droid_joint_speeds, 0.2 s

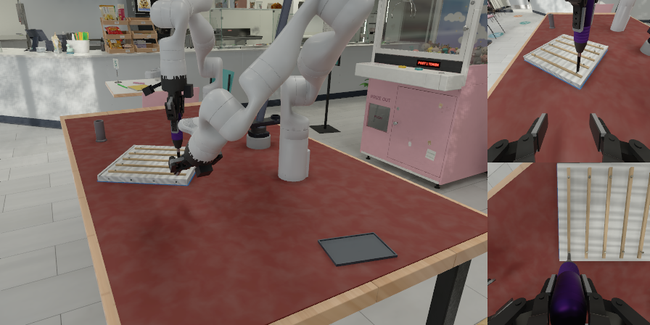R joints 59 49 7 53 -5 79 -88, 405 194 193, 1 0 -100, -56 -83 -1, 35. L joints -66 57 -47 101 -7 60 121, 434 380 119, 0 -77 -64, -100 0 0, 60. Camera 730 1251 489, -44 -82 -36, -88 47 0

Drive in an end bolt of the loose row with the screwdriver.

[-0.02, 0.01, 0.00, 0.02, 0.00, -0.04, 0.02, 1.00, 0.00, 0.00, 0.00, 0.00, 0.00, 0.00, 0.00, 0.29]
